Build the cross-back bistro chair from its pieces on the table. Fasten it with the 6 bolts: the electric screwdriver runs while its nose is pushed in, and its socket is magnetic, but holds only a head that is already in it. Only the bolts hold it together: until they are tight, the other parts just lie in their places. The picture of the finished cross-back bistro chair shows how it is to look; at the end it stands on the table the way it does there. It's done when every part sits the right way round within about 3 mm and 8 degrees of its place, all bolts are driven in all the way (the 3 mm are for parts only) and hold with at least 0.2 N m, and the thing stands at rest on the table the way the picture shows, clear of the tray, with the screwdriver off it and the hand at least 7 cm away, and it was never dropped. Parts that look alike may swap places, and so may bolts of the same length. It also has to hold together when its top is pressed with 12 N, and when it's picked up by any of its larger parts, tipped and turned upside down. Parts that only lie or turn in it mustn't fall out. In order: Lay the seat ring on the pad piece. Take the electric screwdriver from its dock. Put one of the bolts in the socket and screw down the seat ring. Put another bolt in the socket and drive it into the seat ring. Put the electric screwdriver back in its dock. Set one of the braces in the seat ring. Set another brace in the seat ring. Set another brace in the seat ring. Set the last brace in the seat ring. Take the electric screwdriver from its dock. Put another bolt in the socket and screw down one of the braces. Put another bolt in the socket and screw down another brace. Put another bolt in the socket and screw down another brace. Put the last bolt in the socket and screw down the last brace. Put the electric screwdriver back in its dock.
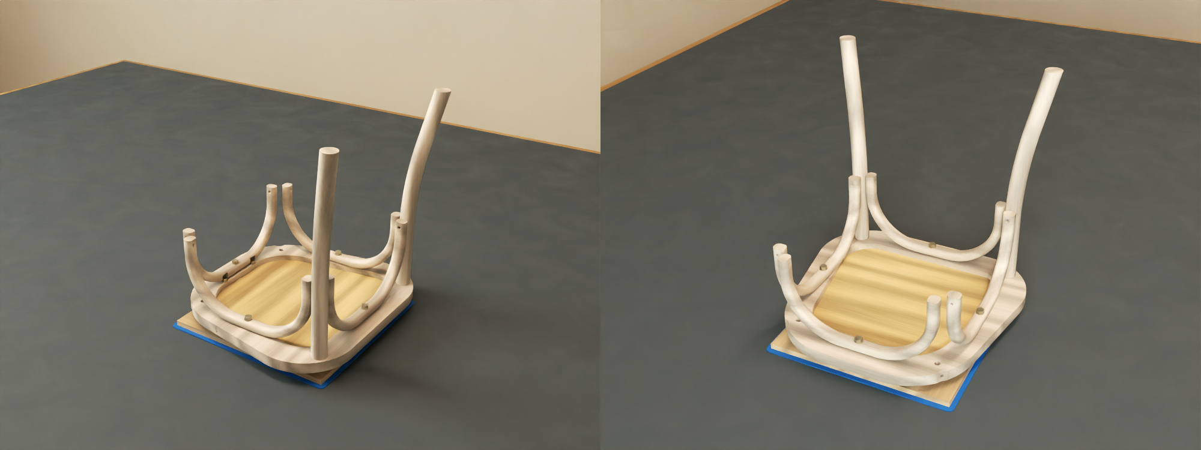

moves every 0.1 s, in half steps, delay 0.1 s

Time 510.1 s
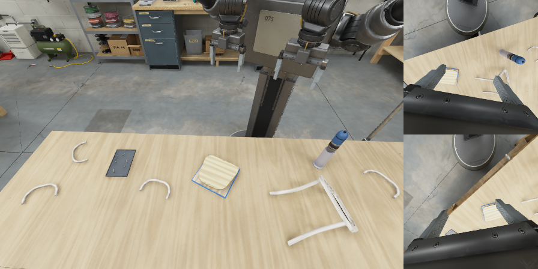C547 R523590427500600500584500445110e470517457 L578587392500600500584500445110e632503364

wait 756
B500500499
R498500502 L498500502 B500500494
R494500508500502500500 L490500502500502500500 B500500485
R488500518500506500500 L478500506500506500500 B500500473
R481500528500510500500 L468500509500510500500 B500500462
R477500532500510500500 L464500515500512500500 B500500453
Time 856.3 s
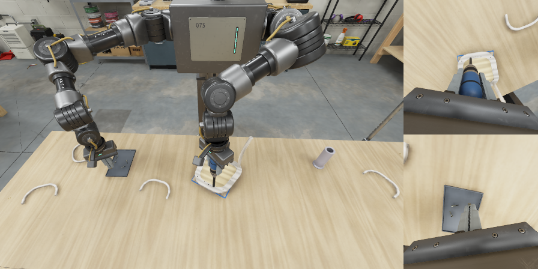C547 R398669362500600500408500460002e374569408 L510638338500600500437500578035e559544368

hold
hold
hold
hold
hold
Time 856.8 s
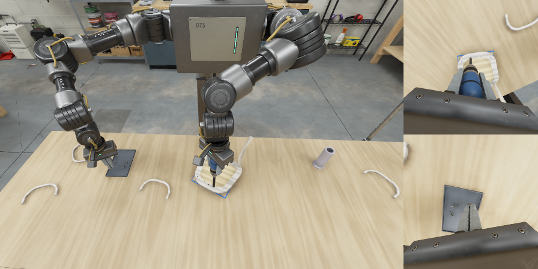C547 R398669362500600500408500460002e374569408 L510638338500600500437500578035e559544368

L498510500
hold
hold
L500510502
hold
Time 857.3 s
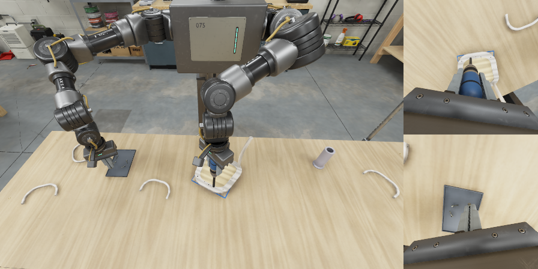C547 R398669362500600500408500460002e374569408 L510638338500600500437500578035e559544368

L500510500
hold
hold
hold
hold
hold
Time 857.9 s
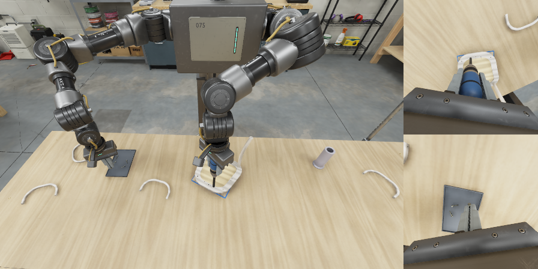C547 R398669362500600500408500460002e374569408 L510638338500600500437500578035e559544368

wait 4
L498504502
L498472500
L498440500
L498442500
Le500474506
R502498502
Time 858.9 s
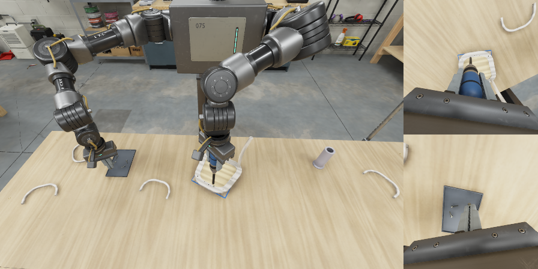C547 R398669362500600500408500460002e374569408 L509630338499600500438499578035e560538369

hold
hold
hold
hold
hold
